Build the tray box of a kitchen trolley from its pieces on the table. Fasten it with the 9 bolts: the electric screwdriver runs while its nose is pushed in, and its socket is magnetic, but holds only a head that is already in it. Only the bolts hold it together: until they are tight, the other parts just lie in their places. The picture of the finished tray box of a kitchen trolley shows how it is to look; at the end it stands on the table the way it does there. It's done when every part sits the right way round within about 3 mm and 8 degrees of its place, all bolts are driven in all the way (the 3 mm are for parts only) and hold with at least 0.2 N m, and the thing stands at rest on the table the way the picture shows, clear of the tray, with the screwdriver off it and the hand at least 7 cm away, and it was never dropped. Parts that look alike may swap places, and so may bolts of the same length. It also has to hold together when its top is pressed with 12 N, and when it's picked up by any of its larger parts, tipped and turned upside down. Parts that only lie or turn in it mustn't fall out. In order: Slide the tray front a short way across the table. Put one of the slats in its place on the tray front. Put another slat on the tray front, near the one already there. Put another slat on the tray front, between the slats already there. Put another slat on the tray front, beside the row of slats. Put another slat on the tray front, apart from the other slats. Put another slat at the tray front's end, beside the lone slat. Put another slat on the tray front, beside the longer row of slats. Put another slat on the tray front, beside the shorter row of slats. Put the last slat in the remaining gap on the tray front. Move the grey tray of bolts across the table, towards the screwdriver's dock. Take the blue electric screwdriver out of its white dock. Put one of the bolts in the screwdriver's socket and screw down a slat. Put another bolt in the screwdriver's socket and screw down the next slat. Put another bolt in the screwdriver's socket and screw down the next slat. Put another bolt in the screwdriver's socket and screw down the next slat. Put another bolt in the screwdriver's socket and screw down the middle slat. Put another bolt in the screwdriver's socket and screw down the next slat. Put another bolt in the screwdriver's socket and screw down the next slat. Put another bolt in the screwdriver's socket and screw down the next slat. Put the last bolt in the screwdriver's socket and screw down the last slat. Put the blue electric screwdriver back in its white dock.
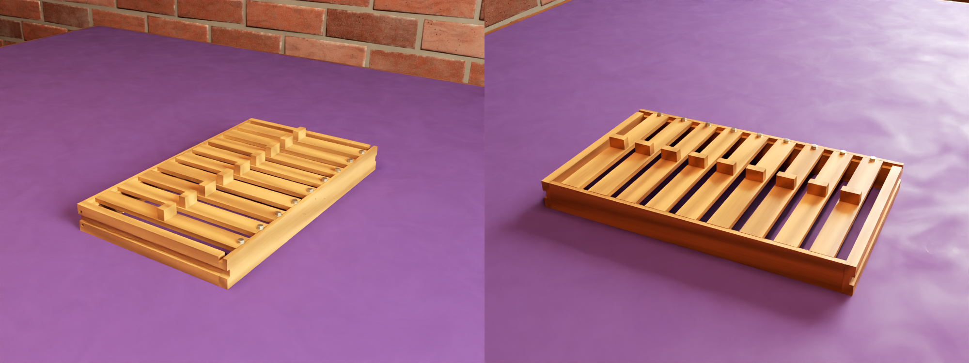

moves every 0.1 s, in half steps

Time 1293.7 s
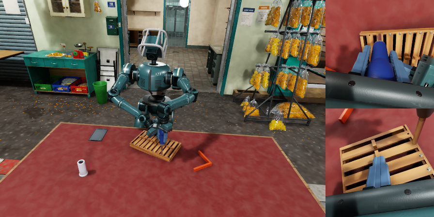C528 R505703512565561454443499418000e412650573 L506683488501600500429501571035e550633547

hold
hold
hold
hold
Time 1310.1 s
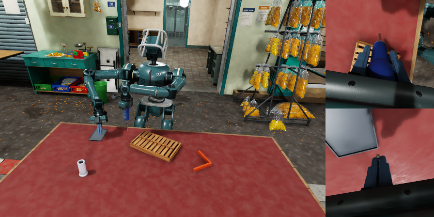C528 R393701530511589456599487500002e356626613 L443673535501600499539500592035e515629549

R541480511507544458500
R544492510510548456500
R545498509513548453500
R545500509514546454500e498508503
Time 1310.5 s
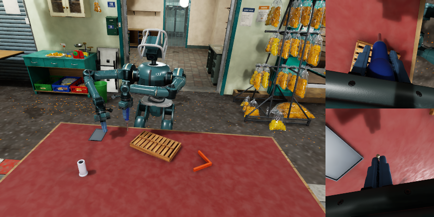C528 R401698533525587456584458465002e354628615 L443673535501600499539500592035e515629549

R544500510517544454500
R545500509519544455500
R545500509522544454500
R545498509524542454500
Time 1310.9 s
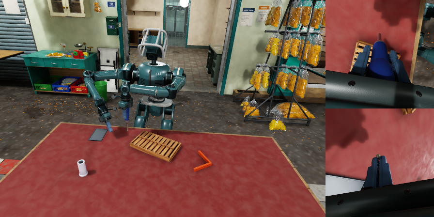C528 R410699535539582458549443435002e354631616 L443673535501600499539500592035e515629549

R542498509526540455500
R542498509528540456500
R544498510530538455500e502510497
R545498512533538455500 Le500502500
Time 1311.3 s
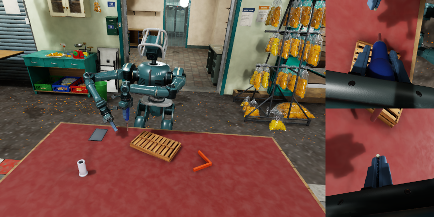C528 R419699538553575460508449414002e354634615 L443673535501600499539500592035e515629549

R543500512535536456500
R540504513536534457500
R539506510535532459500
R542516507535526463500
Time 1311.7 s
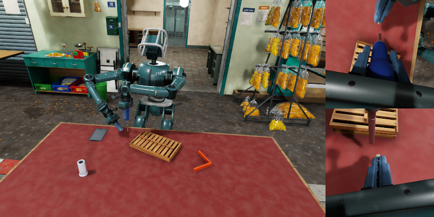C528 R428700541566566464471477407002e355638614 L443673535501600499539500592035e515629549

R538524501530522470500
R534528496519516479500
R528526495511508488500
R518520495
